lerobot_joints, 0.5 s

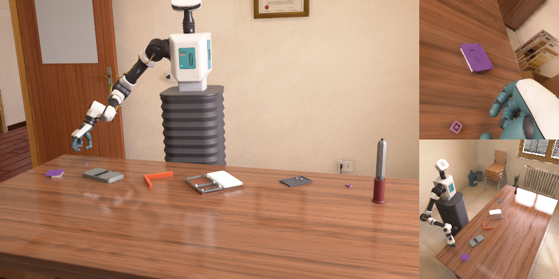R joints -21 47 103 10 -57 63, 354 -501 67, 0 0 -100, 77 -63 0, 13, tips 18 27 106, 18 67 108, 6 43 74, -10 41 66, -22 39 59. Torso joints 405. Base. Camera 2352 506 653, -95 -17 -25, -17 99 -4
{"j1.pos": -21.0, "j2.pos": 46.7, "j3.pos": 103.4, "j4.pos": 10.3, "j5.pos": -56.6, "j6.pos": 62.7, "grip.pos": 13, "thumb_x.pos": 17.5, "thumb_y.pos": 27.1, "thumb_z.pos": 106.4, "index_x.pos": 17.9, "index_y.pos": 66.7, "index_z.pos": 107.7, "middle_x.pos": 5.8, "middle_y.pos": 43.3, "middle_z.pos": 74.3, "ring_x.pos": -9.6, "ring_y.pos": 40.7, "ring_z.pos": 66.3, "little_x.pos": -21.6, "little_y.pos": 39.3, "little_z.pos": 59.1, "t1.pos": 405.0, "forward.pos": 0.0, "left.pos": 0.0, "turn_left.pos": 0.0}

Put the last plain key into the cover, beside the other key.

{"j1.pos": -23.2, "j2.pos": 50.0, "j3.pos": 101.3, "j4.pos": 18.8, "j5.pos": -45.1, "j6.pos": 48.2, "grip.pos": 13, "thumb_x.pos": 17.5, "thumb_y.pos": 27.0, "thumb_z.pos": 106.4, "index_x.pos": 17.9, "index_y.pos": 66.7, "index_z.pos": 107.7, "middle_x.pos": 5.7, "middle_y.pos": 43.3, "middle_z.pos": 74.5, "ring_x.pos": -9.6, "ring_y.pos": 40.7, "ring_z.pos": 66.4, "little_x.pos": -21.5, "little_y.pos": 39.2, "little_z.pos": 59.2, "t1.pos": 405.0, "forward.pos": -0.1, "left.pos": -0.2, "turn_left.pos": 0.0}
